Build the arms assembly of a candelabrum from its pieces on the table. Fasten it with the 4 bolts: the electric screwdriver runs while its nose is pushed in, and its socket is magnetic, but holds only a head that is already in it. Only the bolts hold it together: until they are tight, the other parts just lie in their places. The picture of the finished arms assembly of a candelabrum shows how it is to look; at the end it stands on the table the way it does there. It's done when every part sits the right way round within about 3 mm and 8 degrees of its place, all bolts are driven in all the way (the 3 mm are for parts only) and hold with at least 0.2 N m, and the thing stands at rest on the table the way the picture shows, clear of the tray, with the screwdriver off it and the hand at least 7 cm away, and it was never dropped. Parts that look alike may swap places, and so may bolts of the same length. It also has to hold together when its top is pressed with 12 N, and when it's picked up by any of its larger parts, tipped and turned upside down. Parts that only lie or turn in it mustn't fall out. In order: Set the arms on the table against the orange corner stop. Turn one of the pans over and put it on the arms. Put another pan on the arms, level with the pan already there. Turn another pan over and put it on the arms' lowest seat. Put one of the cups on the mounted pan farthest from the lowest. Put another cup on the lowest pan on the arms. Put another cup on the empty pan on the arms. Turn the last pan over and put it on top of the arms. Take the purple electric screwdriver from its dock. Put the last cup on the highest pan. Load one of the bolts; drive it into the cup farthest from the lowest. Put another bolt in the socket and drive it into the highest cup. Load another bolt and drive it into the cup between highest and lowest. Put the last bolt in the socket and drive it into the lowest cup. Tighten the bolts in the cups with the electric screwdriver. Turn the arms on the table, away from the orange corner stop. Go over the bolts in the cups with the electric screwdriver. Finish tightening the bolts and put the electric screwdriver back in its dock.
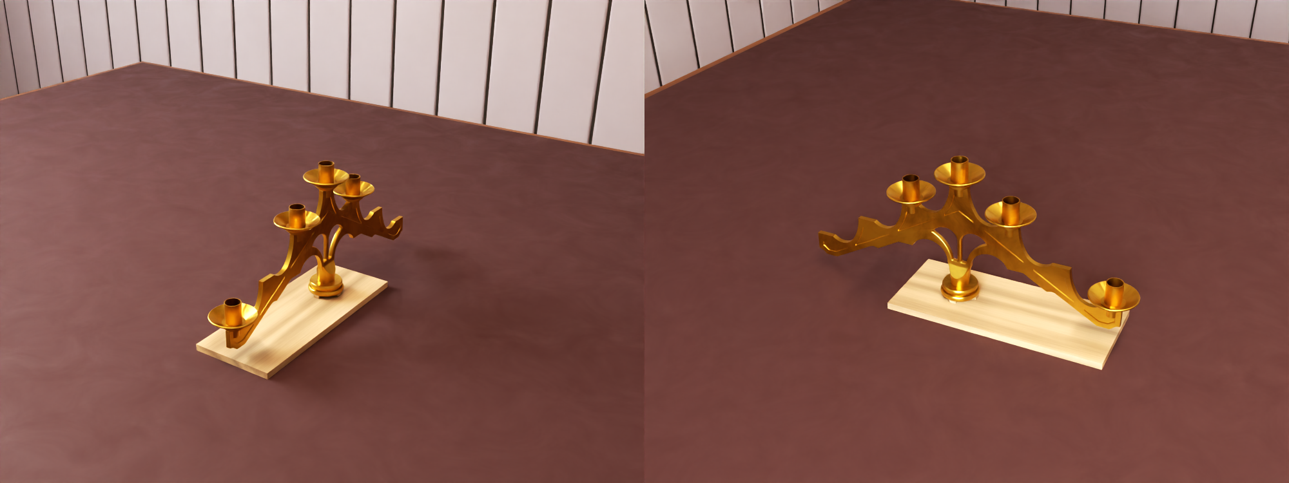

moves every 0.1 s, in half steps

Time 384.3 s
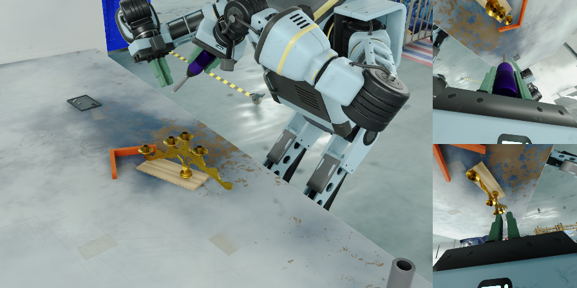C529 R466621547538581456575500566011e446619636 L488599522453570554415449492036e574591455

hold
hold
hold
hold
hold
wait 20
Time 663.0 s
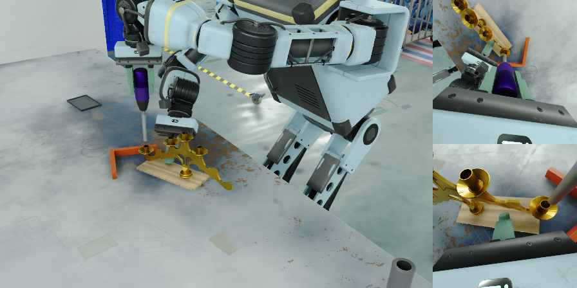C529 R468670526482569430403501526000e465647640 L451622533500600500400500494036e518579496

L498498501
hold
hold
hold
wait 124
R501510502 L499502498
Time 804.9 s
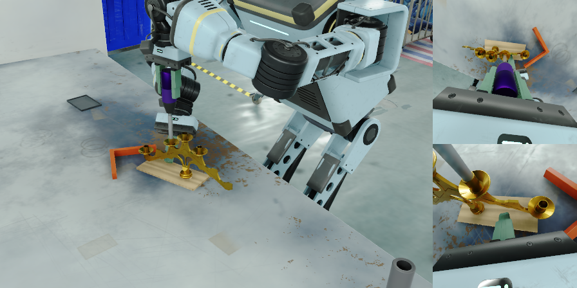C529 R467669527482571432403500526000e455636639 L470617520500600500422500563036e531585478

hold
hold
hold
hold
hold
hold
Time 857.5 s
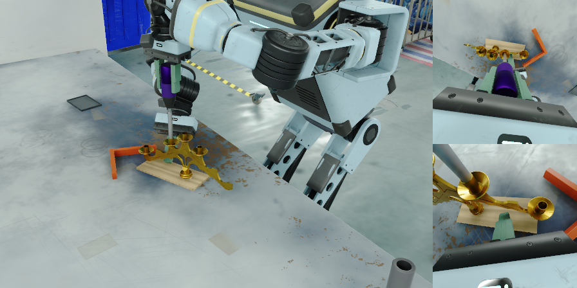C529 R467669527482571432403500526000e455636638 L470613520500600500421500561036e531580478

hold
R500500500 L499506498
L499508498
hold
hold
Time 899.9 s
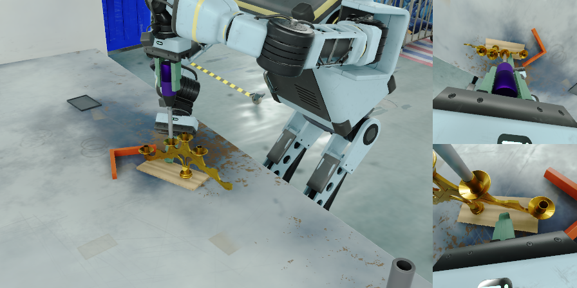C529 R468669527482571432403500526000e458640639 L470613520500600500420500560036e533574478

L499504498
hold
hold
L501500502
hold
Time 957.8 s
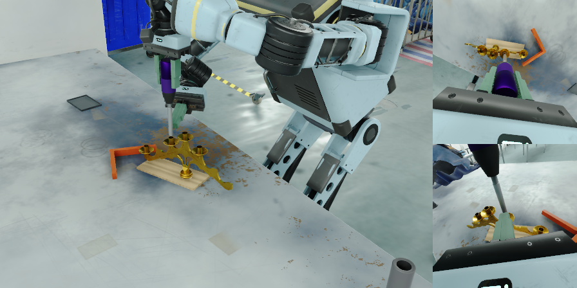C529 R472641526476534409403500526000e462644646 L470611520500600500420500560036e533573478

hold
hold
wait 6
L502500499
hold
L502500499
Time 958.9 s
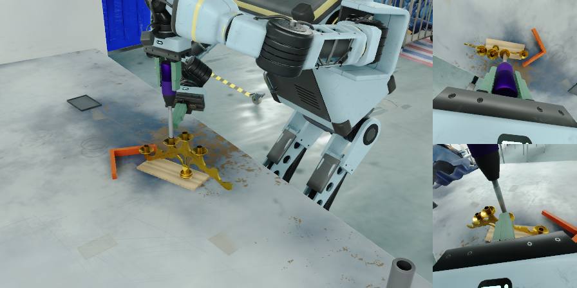C529 R472641526476534409403500526000e462644646 L470612520500600500420500560036e533574478

hold
L500500500
L498500501
hold
L500500500
L502500499
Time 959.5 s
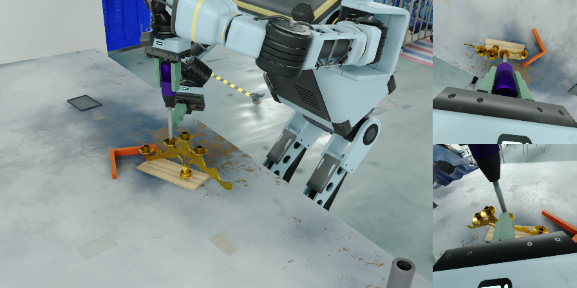C529 R472641526476534409403500526000e462644646 L470613520500600500420500560036e533574478

hold
hold
hold
L500500500
hold
L501500502
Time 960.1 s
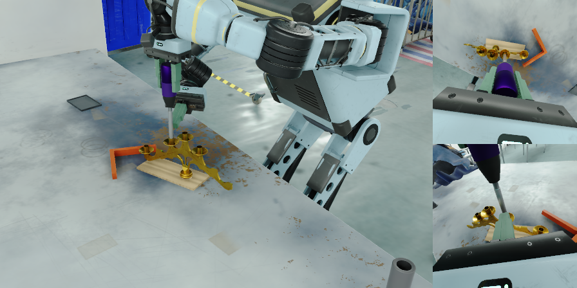C529 R472641526476534409403500526000e462644646 L470613520500600500420500560036e533575478

hold
L500500500
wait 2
L501498502
L501500502
L500500500
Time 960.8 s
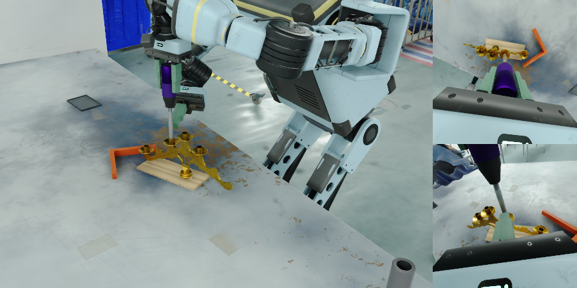C529 R472641526476534409403500526000e462644646 L470614520500600500420500560036e533575478

hold
hold
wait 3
L500500500
L500504500
L500508500
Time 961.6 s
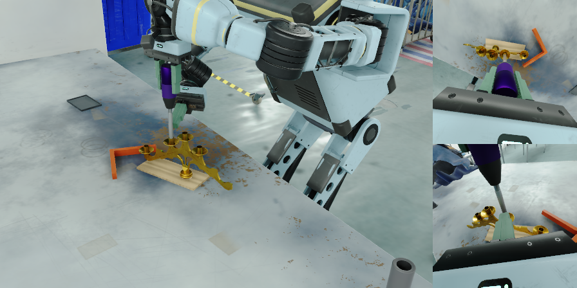C529 R472641526476534409403500526000e462644646 L470614520500600500420500560036e533575478

L500510500
L500508500
L500506500
hold
hold
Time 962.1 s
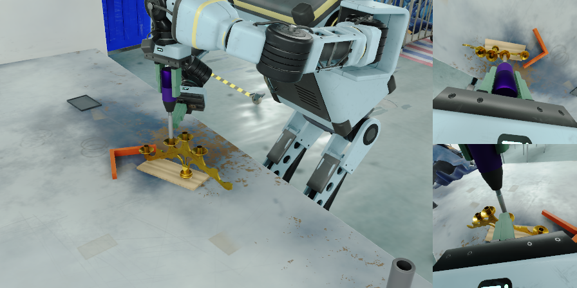C529 R473641526476534409403500526000e462644646 L470617520500600500420500560036e533576477

hold
hold
hold
Le492538503
hold
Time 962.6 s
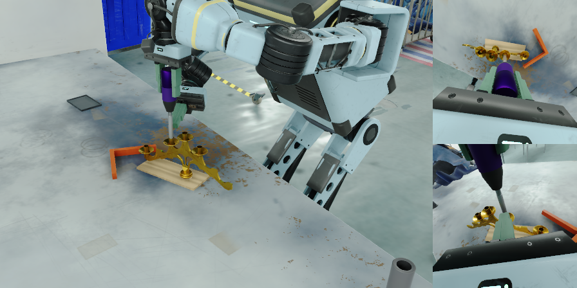C529 R473641526476534409403500526000e462644646 L470617520500600500420500560036e532580478

L500502500
hold
hold
hold
hold
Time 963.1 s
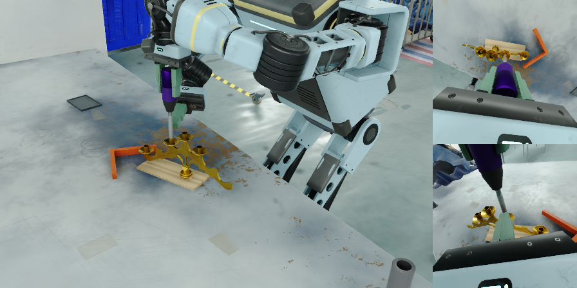C529 R473641526476534409403500526000e462644646 L470617520500600500420500560036e532581478

hold
hold
hold
hold
hold
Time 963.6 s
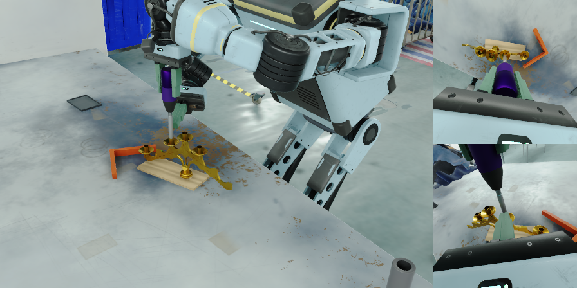C529 R473641526476534409403500526000e462644646 L470617520500600500420500560036e532581478

hold
hold
hold
hold
hold
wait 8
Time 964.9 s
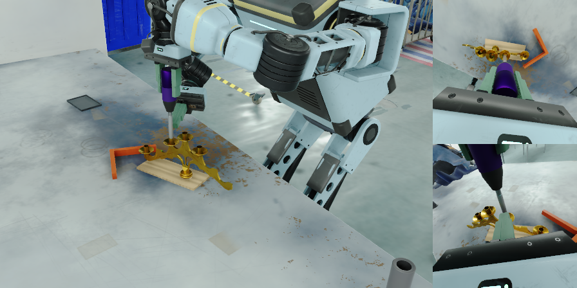C529 R473641526476534409403500526000e462644646 L470617520500600500420500560036e532581478

hold
hold
hold
hold
hold
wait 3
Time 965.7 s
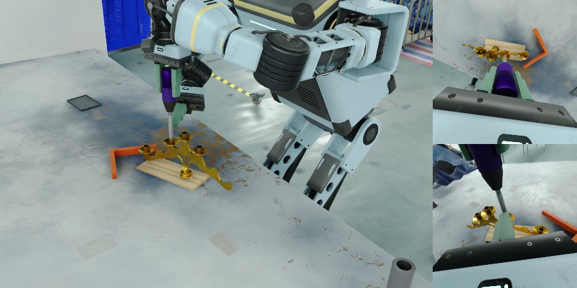C529 R473641526476534409403500526000e462644646 L470617520500600500420500560036e532581478

hold
hold
hold
hold
hold
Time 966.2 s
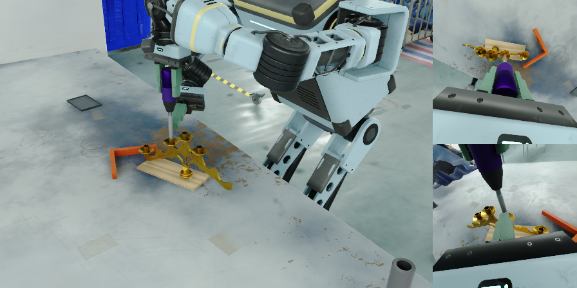C529 R473641526476534409403500526000e462644646 L470617520500600500420500560036e532581478

hold
hold
hold
hold
hold
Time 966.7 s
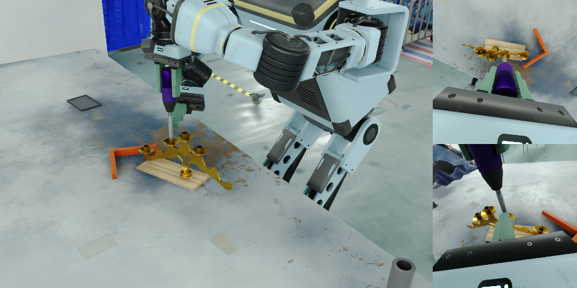C529 R473641526476534409403500526000e462644646 L470617520500600500420500560036e532581478

hold
hold
hold
hold
hold
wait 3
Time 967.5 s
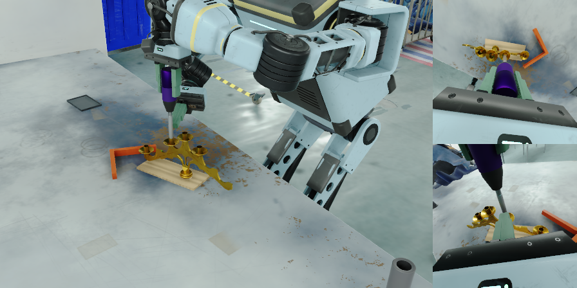C529 R473641526476534409403500526000e462644646 L470617520500600500420500560036e532581478

hold
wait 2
L500508500
L500516500
L500510500
R499500498 L500498500
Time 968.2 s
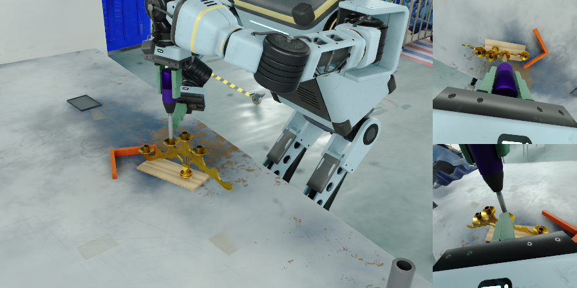C529 R473641526476534409403500526000e462644646 L470617520500600500420500560036e532582478

L500496500
hold
hold
hold
Le495528504
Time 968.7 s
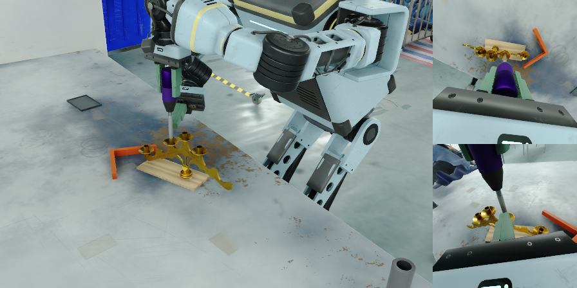C529 R473641526476534409403500526000e462644646 L470617520500600500420500560036e532581478

hold
hold
hold
hold
hold
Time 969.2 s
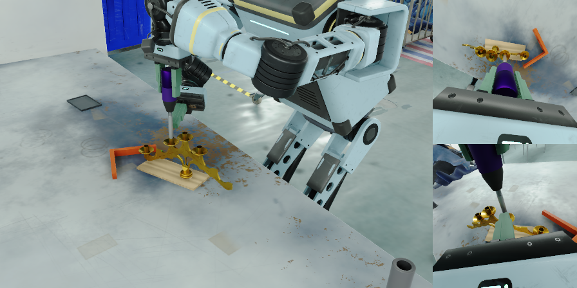C529 R473641526476534409403500526000e462644646 L470617520500600500420500560036e531585478

hold
hold
hold
hold
hold
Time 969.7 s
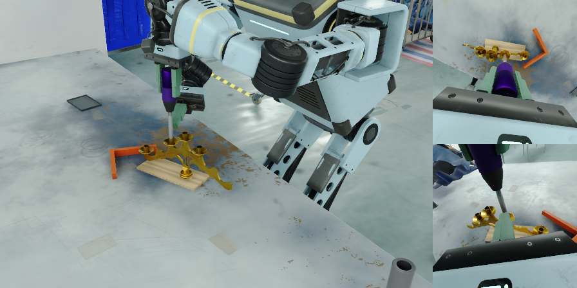C529 R473641526476534409403500526000e462644646 L470617520500600500420500560036e531585478

hold
hold
hold
hold
hold
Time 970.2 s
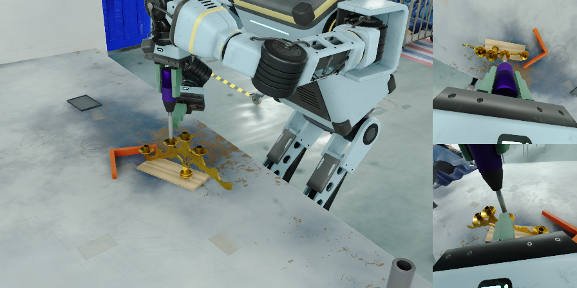C529 R473641526476534409403500526000e462644646 L470617520500600500420500560036e531585478

hold
hold
hold
hold
hold
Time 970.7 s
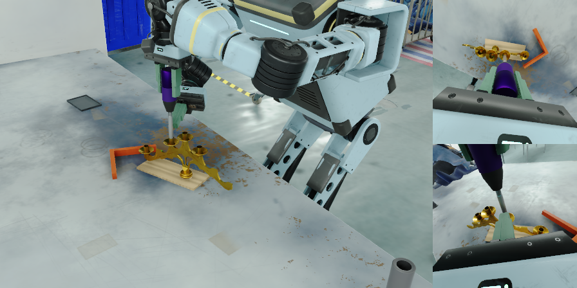C529 R473641526476534409403500526000e462644646 L470617520500600500420500560036e531585478

hold
hold
hold
hold
hold
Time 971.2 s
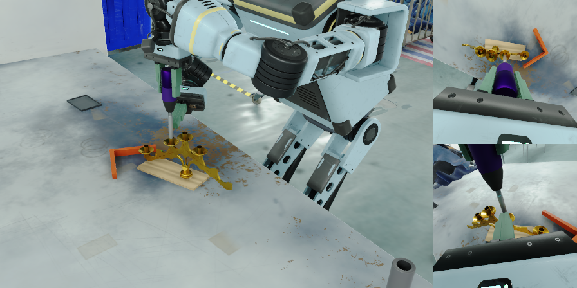C529 R473641526476534409403500526000e462644646 L470617520500600500420500560036e531585478

hold
hold
hold
hold
hold
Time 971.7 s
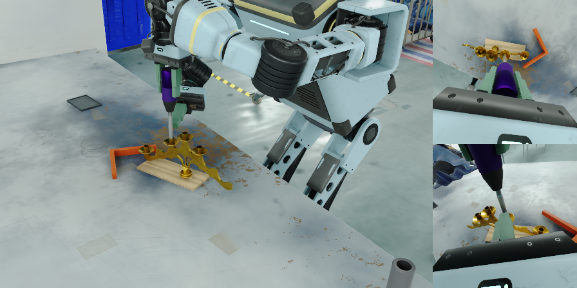C529 R473641526476534409403500526000e462644646 L470617520500600500420500560036e531585478

hold
hold
hold
hold
hold
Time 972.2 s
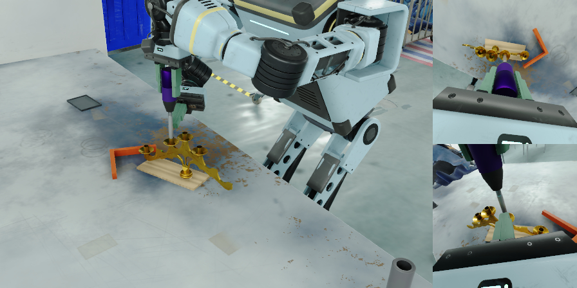C529 R473641526476534409403500526000e462644646 L470617520500600500420500560036e531585478

hold
hold
hold
hold
hold
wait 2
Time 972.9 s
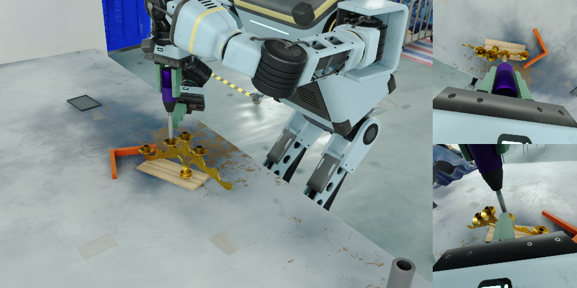C529 R473641526476534409403500526000e462644646 L470617520500600500420500560036e531585478

hold
hold
hold
hold
hold
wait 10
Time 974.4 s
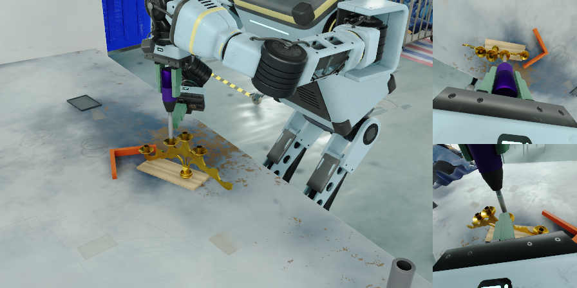C529 R473641526476534409403500526000e462644646 L470617520500600500420500560036e531585478

hold
hold
hold
hold
hold
hold
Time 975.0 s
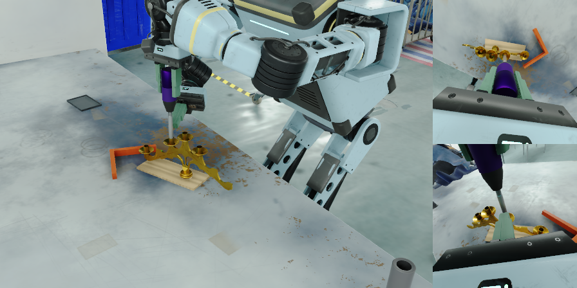C529 R473641526476534409403500526000e462644646 L470617520500600500420500560036e531585478

hold
hold
hold
hold
hold
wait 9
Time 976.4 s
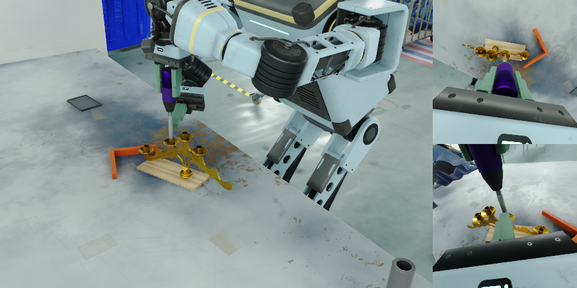C529 R473641526476534409403500526000e462644646 L470617520500600500420500560036e531585478

hold
hold
hold
hold
hold
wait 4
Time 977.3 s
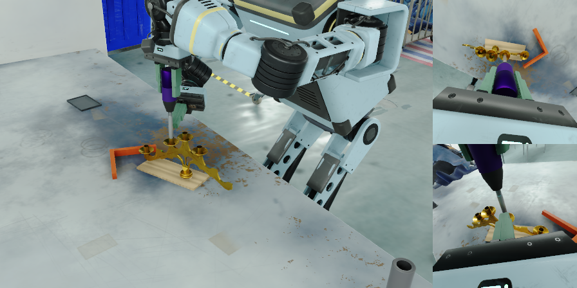C529 R473641526476534409403500526000e462644646 L470617520500600500420500560036e531585478

hold
hold
hold
hold
hold
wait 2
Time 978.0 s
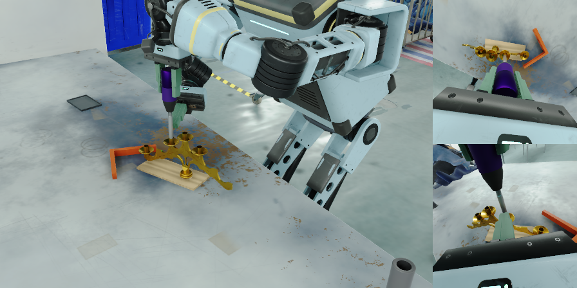C529 R473641526476534409403500526000e462644646 L470617520500600500420500560036e531585478

hold
hold
hold
hold
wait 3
L500508500
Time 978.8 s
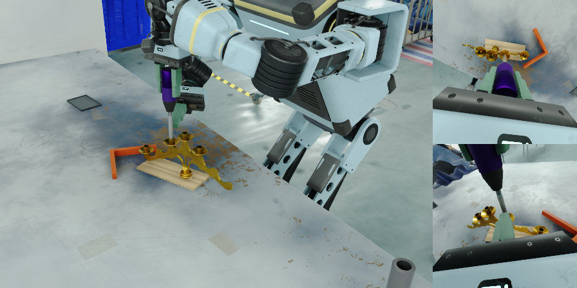C529 R473641526476534409403500526000e462644646 L470617520500600500420500560036e531585478

L500514500
R500500500 L500508500
L500496500
L500494500
hold
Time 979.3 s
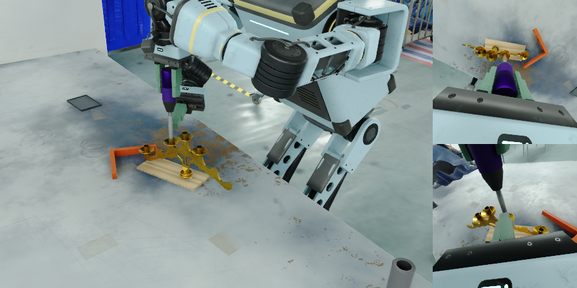C529 R473641526476534409403500526000e462644646 L470617520500600500420500560036e531585478

hold
hold
Le494524506
hold
hold
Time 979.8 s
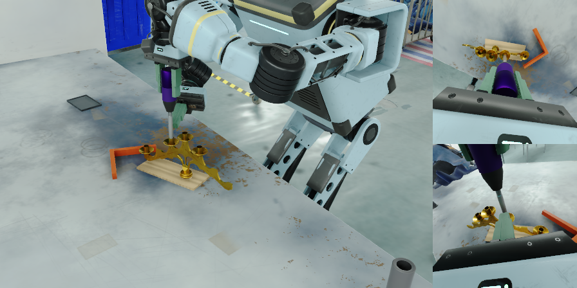C529 R473641526476534409403500526000e462644646 L470617520500600500420500560036e530588479

hold
hold
hold
hold
hold
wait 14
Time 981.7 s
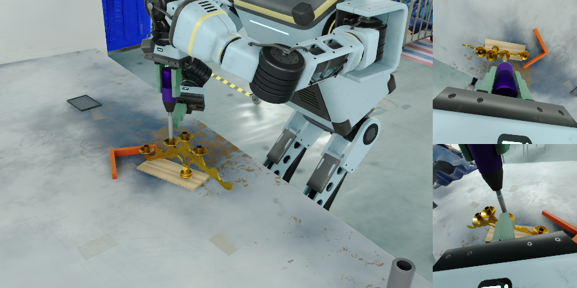C529 R473641526476534409403500526000e462644646 L470617520500600500420500560036e530588479

hold
hold
hold
hold
hold
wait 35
